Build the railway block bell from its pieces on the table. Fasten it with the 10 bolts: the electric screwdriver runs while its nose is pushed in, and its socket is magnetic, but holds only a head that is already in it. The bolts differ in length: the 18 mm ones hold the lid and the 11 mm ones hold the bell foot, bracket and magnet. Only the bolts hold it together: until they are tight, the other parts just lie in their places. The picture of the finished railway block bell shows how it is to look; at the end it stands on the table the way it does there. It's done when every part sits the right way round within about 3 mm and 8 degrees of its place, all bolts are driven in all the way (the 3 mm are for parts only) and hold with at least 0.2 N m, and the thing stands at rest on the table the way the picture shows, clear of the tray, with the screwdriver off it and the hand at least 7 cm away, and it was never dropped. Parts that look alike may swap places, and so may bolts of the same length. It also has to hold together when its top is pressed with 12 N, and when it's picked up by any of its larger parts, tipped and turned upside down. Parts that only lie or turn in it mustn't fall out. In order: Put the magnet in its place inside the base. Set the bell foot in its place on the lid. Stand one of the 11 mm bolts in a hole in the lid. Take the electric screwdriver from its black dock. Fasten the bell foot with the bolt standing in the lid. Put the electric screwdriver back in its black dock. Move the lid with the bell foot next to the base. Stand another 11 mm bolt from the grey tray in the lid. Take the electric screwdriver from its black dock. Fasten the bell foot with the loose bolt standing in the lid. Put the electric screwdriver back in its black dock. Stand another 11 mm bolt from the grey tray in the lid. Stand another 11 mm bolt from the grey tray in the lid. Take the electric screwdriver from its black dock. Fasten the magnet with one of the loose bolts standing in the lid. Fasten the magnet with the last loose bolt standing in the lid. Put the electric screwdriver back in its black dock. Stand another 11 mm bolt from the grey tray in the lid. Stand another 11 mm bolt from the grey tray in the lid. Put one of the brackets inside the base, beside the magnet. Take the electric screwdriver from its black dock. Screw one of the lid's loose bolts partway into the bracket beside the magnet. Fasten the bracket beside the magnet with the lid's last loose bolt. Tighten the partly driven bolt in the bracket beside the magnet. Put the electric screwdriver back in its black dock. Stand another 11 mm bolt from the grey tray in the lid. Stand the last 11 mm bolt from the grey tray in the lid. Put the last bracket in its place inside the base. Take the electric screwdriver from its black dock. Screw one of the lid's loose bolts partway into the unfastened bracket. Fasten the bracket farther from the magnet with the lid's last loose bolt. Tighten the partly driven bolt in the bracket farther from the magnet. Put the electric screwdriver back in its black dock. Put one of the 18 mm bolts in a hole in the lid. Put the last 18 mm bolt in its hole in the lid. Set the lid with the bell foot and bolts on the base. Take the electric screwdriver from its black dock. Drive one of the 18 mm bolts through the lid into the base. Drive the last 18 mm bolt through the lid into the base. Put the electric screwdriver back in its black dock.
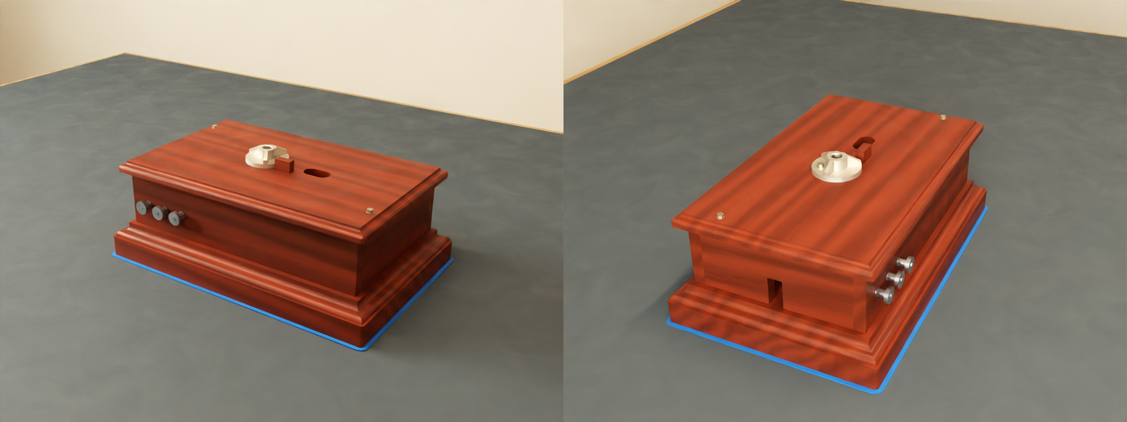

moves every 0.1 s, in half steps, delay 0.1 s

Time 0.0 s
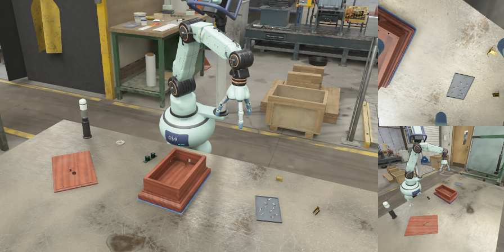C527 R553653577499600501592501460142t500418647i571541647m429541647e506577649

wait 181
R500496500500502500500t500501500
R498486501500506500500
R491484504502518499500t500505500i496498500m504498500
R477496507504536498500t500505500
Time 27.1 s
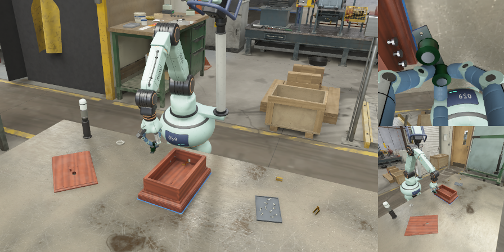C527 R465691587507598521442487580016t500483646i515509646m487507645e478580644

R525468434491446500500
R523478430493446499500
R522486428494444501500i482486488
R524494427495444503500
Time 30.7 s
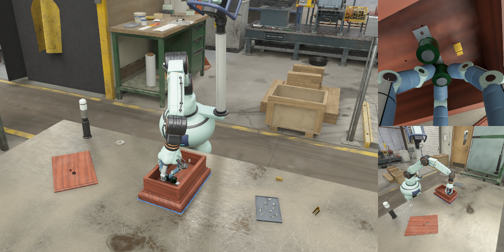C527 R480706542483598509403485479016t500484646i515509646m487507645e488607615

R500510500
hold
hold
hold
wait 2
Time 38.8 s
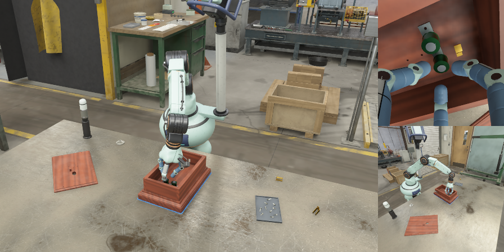C527 R481703541483598507404485476031t500476647i521512647m480511647e489605616

R500474500
R500464500
R498462501
R498470501
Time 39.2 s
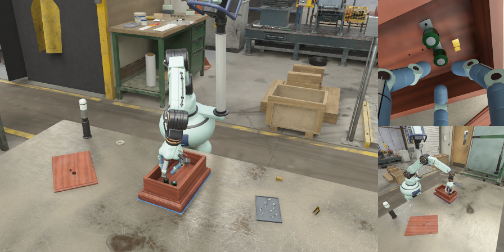C527 R481697541483598507404485476031t500476647i521512647m480511647e489602618

R500480500
hold
R500498500
hold
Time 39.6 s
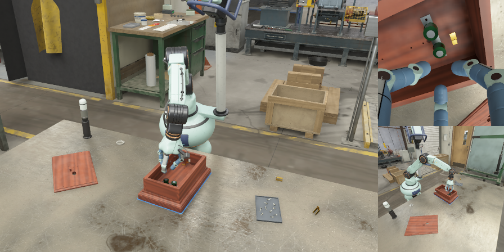C527 R481693541483598507404485476031t500476647i521512647m480511647e489601619

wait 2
Rt500499500i501501500m499501500
Rt500489503i509506503m490506503
Rt500469505i527516505m473516505
Rt500453502i540523502m458524502
Rt500454497i541523497m459524497
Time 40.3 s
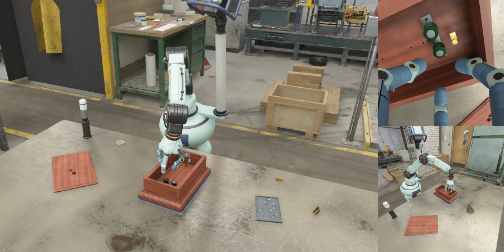C527 R481693541483598507404485476068t500457651i536521652m464521651e489601619

Rt500471495i528516494
Rt500487496
Rt500495498m495503498
hold
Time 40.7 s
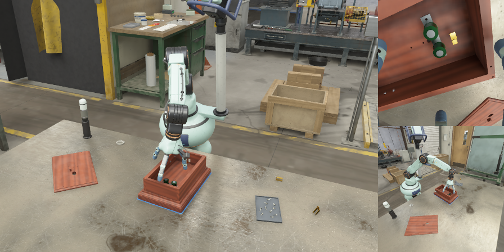C527 R481693541483598507404485476142t500419647i570540647m430540647e489601619

hold
hold
Rt500502500i499499500m501499500
R497490504500502500500
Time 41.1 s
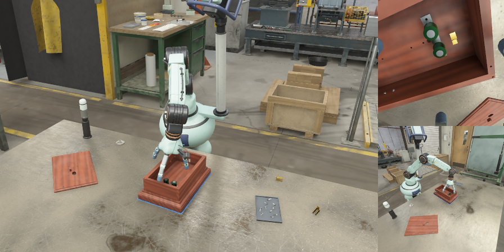C527 R481693541483598507404485476142t500417646i571541647m429541647e489601619

R496478509500504500500t500504500i497498500m503498500
R481474530497506499500t500505500i496498500m503498499
R464478554496510497500t500508500i493496500m506497499
R452480573496512497500t500510500i493496500m507496500
